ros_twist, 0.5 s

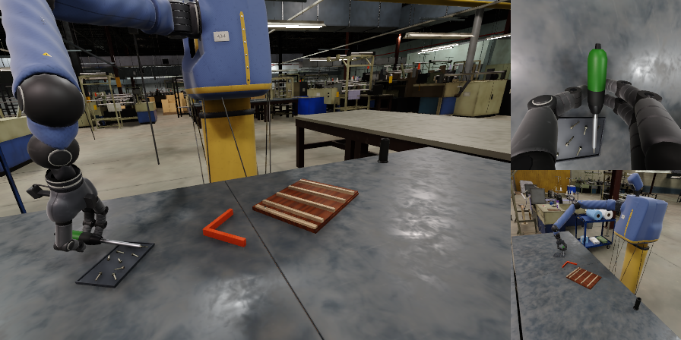R 704 -559 43, -34 -13 -93, -89 37 27, 21, tips 0 -22 176, 15 21 178, -15 22 177. Base. Camera 1343 -292 374, -91 27 -31, 30 95 -6

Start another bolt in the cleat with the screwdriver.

twist: {linear: {x: 0.000, y: 0.006, z: -0.001}, angular: {x: -0.01, y: 0.00, z: -0.02}}
gripper: {position: 0.007}
thumb: {thumb_x: 0.000, thumb_y: 0.000, thumb_z: 0.000}
index: {index_x: 0.000, index_y: 0.000, index_z: 0.000}
middle: {middle_x: 0.000, middle_y: 0.000, middle_z: 0.000}
cmd_vel: {linear: {x: 0.000, y: 0.000}, angular: {z: 0.000}}
